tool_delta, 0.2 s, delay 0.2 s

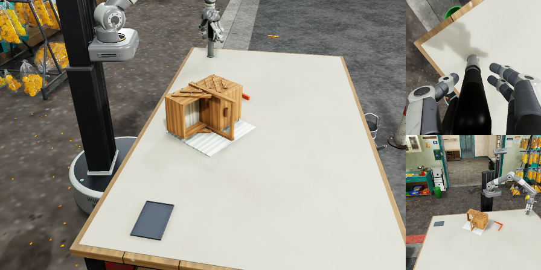R 40 727 2197, 0 100 0, 73 0 -68, 64, tips 0 -45 176, 30 43 178, 0 43 178, -30 125 157. Base. Camera 855, 0 55 84, 100 0 0

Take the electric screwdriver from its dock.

R499500501500500500485t500508500i500492500m500492500r500499500 B500500500
